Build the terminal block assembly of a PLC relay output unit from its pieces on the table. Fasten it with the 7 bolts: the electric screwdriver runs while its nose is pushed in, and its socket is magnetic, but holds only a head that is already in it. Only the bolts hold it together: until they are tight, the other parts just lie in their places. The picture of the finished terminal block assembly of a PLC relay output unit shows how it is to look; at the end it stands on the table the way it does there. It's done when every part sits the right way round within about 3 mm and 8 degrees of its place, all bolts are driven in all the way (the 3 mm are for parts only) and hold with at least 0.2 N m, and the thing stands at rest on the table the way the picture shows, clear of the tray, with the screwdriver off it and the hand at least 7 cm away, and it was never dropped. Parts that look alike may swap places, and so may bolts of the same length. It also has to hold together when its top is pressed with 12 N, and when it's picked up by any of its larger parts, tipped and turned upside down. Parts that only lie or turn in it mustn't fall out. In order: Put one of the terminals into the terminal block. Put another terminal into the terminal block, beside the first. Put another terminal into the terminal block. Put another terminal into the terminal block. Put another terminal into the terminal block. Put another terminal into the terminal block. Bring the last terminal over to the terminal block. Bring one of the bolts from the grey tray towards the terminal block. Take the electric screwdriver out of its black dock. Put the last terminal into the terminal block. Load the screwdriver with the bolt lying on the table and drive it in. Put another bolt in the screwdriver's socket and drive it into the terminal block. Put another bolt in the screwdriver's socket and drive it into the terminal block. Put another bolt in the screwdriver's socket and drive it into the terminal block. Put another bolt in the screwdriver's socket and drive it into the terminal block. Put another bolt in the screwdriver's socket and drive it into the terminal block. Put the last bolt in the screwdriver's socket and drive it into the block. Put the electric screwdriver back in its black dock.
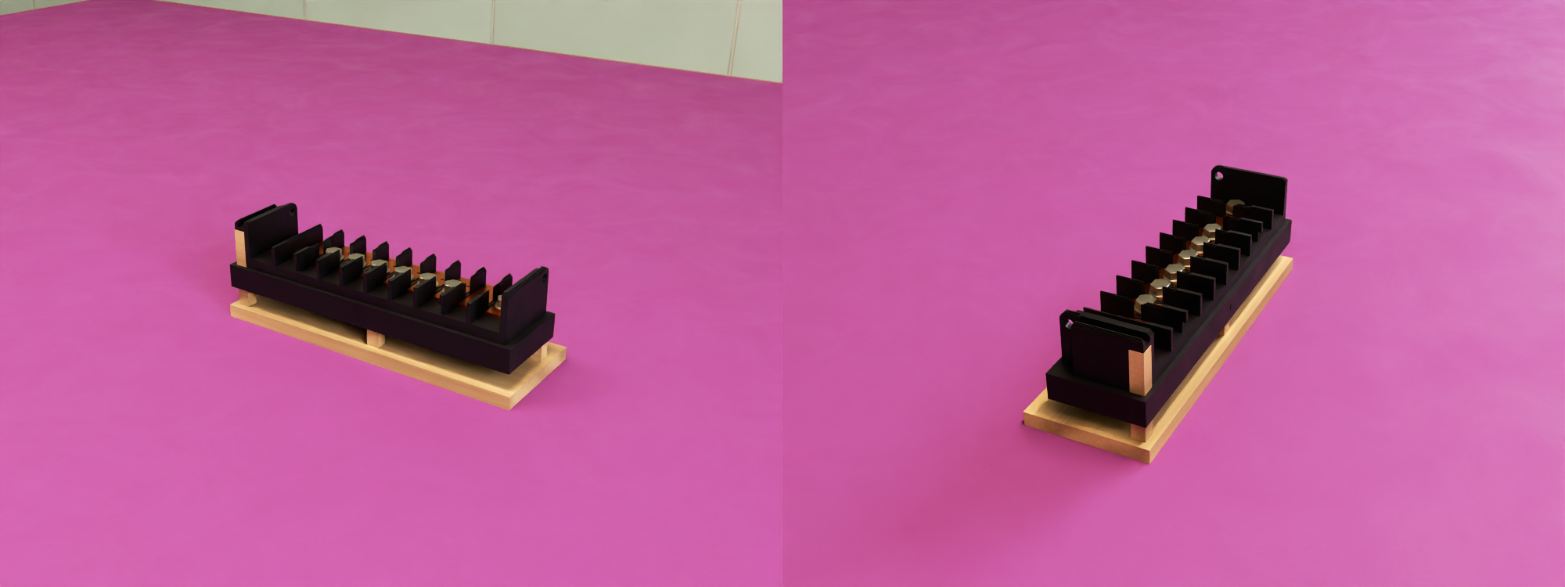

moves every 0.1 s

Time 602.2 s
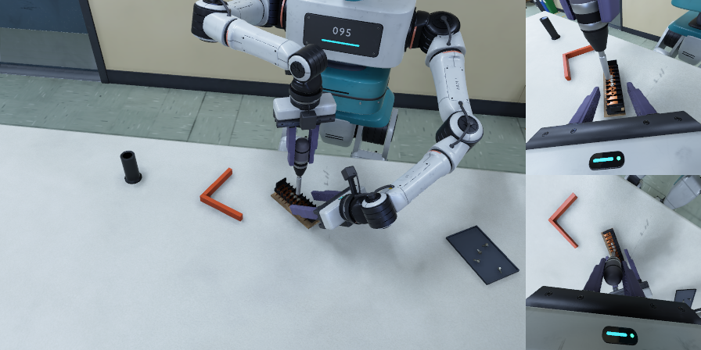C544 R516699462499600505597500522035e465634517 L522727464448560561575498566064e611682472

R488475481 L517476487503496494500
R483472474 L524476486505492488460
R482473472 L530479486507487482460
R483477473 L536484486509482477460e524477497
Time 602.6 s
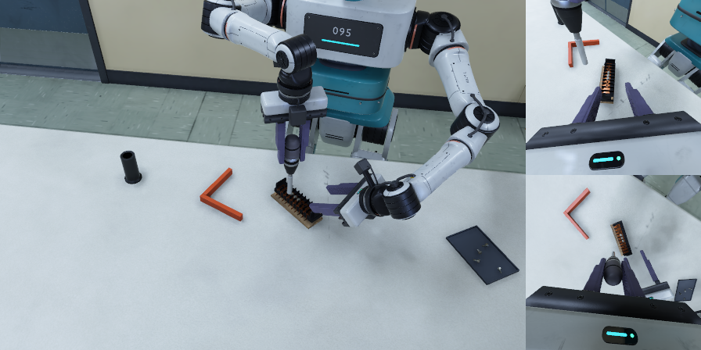C544 R509687451500600506597499522035e471631516 L533717458452566558560476576046e617674470

R486483479 L542488487510478475460
R490490486 L547492488511476473474
R495495493 L548496489511475472500
L547498488509474473500
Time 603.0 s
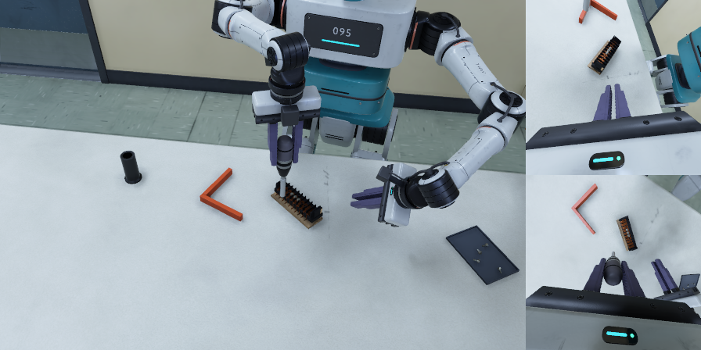C544 R506684445499600506597500523035e478630514 L551715451460575553513448584008e630665470

L548500488508473473500
L549502488508472474500
L549502488507471475500
L549500489506470475500
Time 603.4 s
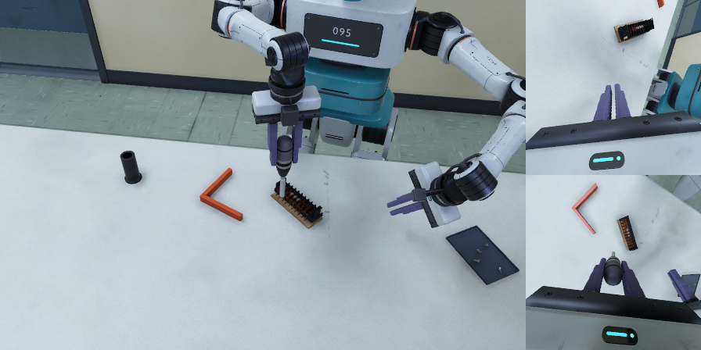C544 R506684446499600505597500523035e478630514 L570716445468582547462444574008e642660474

L549500488505470476500e520484509
R500499500 L550501486504469477500
L550502486503468478500
L548504488502468478500
